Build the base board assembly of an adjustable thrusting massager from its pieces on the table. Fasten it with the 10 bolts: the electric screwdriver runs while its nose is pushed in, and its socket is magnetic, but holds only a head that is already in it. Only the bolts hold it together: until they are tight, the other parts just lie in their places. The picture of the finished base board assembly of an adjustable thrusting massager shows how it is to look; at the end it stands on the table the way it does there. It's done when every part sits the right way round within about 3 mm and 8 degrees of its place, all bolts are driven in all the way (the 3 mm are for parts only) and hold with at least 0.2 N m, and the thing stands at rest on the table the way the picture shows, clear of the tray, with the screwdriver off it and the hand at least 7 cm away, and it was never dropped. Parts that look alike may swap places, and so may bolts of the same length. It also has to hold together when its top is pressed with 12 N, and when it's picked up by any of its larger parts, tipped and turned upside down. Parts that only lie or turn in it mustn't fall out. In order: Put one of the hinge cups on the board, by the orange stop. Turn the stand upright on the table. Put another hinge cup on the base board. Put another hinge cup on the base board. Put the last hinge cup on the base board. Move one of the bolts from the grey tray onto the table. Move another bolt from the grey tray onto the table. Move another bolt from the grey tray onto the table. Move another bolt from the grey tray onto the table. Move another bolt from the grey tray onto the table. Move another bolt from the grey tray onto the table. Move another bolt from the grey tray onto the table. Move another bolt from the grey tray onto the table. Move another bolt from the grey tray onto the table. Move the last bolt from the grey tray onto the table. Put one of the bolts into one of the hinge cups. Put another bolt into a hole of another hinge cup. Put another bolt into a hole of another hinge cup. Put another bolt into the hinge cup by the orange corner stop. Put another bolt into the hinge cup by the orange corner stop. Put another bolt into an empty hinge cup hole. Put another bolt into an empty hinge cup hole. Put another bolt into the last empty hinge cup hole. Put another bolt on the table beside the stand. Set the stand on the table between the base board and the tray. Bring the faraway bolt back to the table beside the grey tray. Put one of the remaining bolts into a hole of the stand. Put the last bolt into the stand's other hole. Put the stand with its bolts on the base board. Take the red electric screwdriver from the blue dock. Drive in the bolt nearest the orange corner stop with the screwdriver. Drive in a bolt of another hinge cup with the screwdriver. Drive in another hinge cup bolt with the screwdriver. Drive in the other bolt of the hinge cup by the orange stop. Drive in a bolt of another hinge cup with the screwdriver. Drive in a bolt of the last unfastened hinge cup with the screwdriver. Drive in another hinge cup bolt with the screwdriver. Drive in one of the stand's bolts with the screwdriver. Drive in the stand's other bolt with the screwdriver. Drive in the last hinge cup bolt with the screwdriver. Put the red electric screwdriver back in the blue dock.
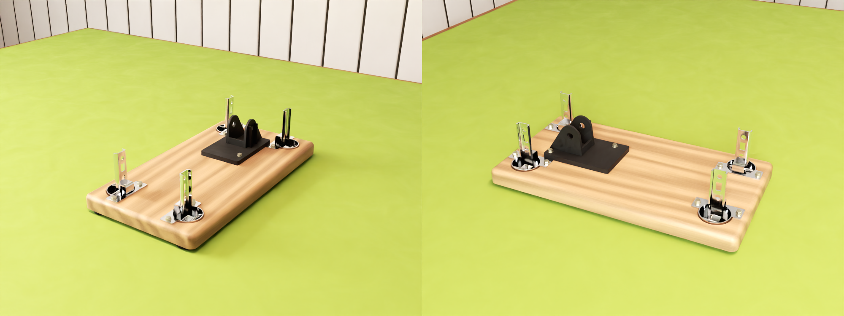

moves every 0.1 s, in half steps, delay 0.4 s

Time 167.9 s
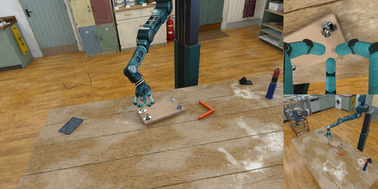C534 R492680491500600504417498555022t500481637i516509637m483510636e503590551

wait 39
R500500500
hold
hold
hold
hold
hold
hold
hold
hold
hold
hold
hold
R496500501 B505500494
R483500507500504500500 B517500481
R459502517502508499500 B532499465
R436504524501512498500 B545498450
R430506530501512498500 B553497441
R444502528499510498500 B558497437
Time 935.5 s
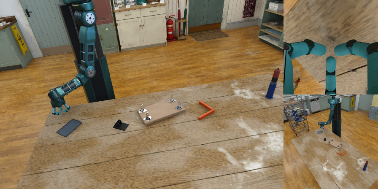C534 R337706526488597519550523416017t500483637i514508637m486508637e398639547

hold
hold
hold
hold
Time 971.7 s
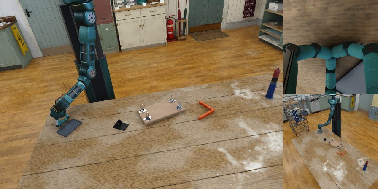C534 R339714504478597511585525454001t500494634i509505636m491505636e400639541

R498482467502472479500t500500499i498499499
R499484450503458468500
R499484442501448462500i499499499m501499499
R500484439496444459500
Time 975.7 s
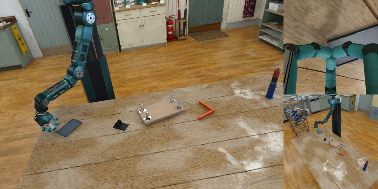C534 R341707481525597506593474525001t500492636i508505636m492505636e385631530

Ri497498498m503498498
R505504503t500502499i496498497m504498497
R509510503
R512512505
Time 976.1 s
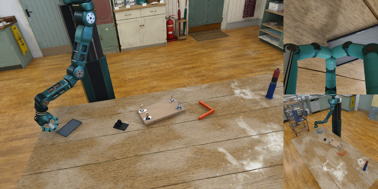C534 R341707481525597506593474525001t500493635i508505636m492505636e385631530

R512512505
R514512504
R514512504
R507510502
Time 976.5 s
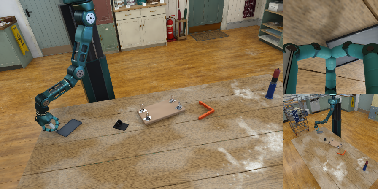C534 R342708481525597506593474524001t500493636i508505636m492505636e386631530

R502508501
R500506500
hold
R496504499
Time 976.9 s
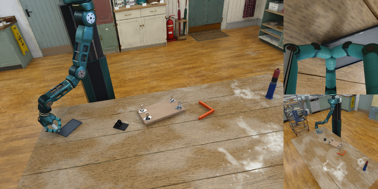C534 R345711482525597506593474525001t500493636i508505636m492505636e387632532

R496502499
R496500499
R496498499
R496496499
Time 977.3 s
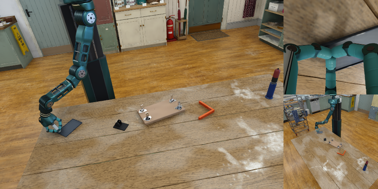C534 R345712482525597506593474525001t500494635i509505636m492505637e387632532

R496496499
R496496499501500502500
R498496499499500504500
R498496499497500509500
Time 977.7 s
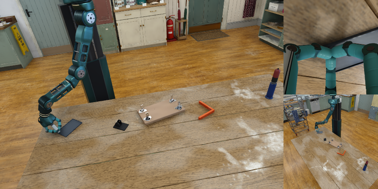C534 R344712482525597506593474525001t500494635i509505636m492505637e387632531

R496498499496500516500
R496498499496500520500
R498500499494500521500
R500500500494500523500
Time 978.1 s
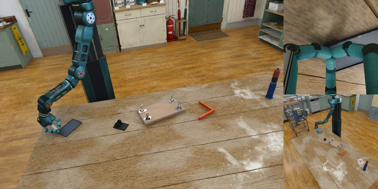C534 R343711482523597506594476525001t500493635i508505636m492505636e387632531

R500500500494500523500
R501502502493500525500
R502502501492500530500
R502502501491500532500
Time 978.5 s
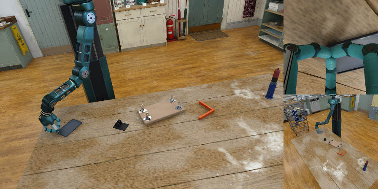C534 R342711481510599503596490525001t500493636i508505636m492505636e392635535

R500502500491500532500
R500502500493500531500
R500502500492500530500
R502504499495500518500
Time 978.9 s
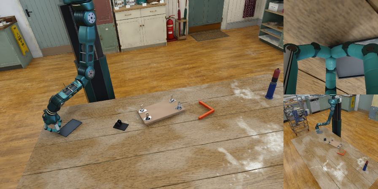C534 R342711481491600498596510525001t500493636i508505636m492505636e399638541

R500504500499500502500
R499502502504500486500
R499502502508500477500
R498502501508500472500
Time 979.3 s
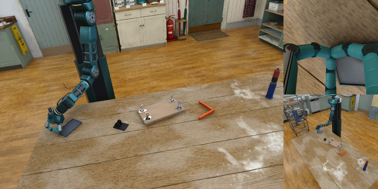C534 R341711481468594491591534524000t500492636i508505636m492504636e404640546

R498502501508500470500
R498502501508500470500
R500502500508500472500
R500502500506500473500
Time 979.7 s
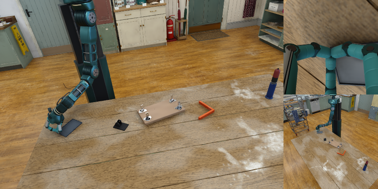C534 R341711481473596493593528525001t500492636i508505636m492504636e403640545

R498502499507500475500
R500500500504500484500
R502496499
R502492501
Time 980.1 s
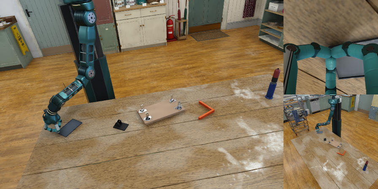C534 R342711481494600499596506526000t500492636i508505636m492505636e398638540

R500488500
R499488496
R498490492
R493492485
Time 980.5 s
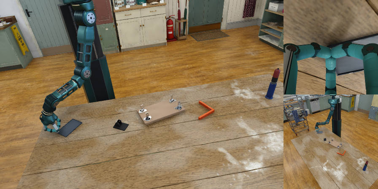C534 R342711481507600501596493526000t500492636i508505636m492505636e394636537

R492494481
hold
R499500496
hold
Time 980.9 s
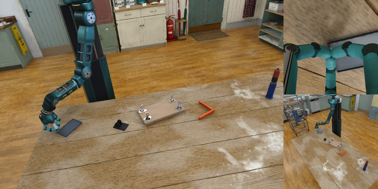C534 R342709481506600501596493526000t500492636i508505636m492504636e394636536

hold
hold
hold
hold
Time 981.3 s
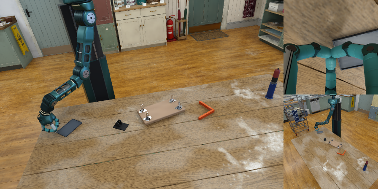C534 R341708478507600501596493526000t500492636i508505636m492504636e392635534

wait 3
R502496499i497498498m503498498
R504492501t500502499i498499499
R515490502502500499500t500501499
R532490503502498499500m502499499
R553492503504496499500
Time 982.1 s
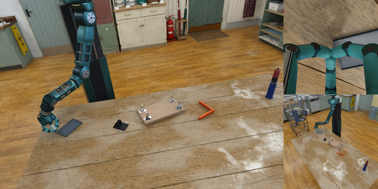C534 R341708478506600501596493526000t500492636i508505636m492504636e392635534

R568494504504494499500
R576494502504494499500
R580492501504494499500
R580492501504494499500
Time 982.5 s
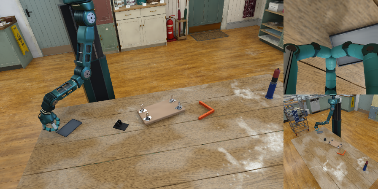C534 R344706478507600502596493526001t500492636i508505636m492504636e395636536

R576492502503494497500
R576492502503494497500
R578494503504494499500
R580494503504494499500
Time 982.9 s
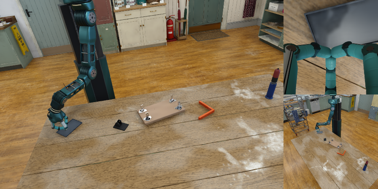C534 R360704479507600505595492530001t500492636i508505636m492504636e402639540

R578492502505492496500
R578492502505492496500
R578494503503494497500
R579494505503494497500
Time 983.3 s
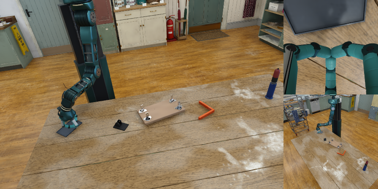C534 R377703480507599508594491534000t500492636i508505636m492504636e408640545

R579494505505494496500
R578494503503494497500
R578496503504494499500
R579494505506494498500
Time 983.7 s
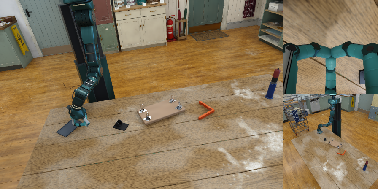C534 R395701480507599511591489539000t500492636i508505636m492504636e412641547

R580490503505494496500
R579490499503494497500
R575492500503494497500
R565496501503496497500
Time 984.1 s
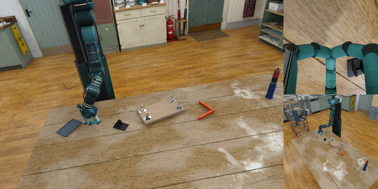C534 R412700481508599514589487543000t500492636i508505636m492504636e415641546

R554500500503496497500
R532512501
R512526498
R502538499i499499499
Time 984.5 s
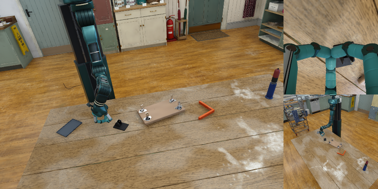C534 R429698482508598517587485546000t500492636i508505636m492504636e420640543

R500542500i499499499
R500532500i498499499
R500518500
R500508500
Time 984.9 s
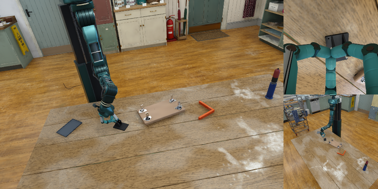C534 R437701482509598519586483548000t500492636i508505636m492504636e423639541

hold
hold
hold
hold
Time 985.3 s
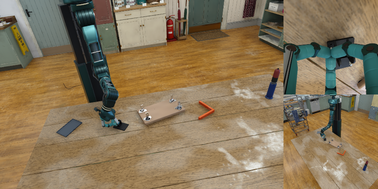C534 R437707482509598519586483548000t500492636i508504636m492504636e423639540

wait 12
R499502502
R497506505
R497508505
R497506503
R499504502
R502504499
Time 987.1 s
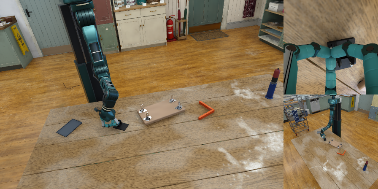C534 R437708482509598519586483548000t500492636i508504636m492504636e423639540

R504504499
hold
R502502499
hold
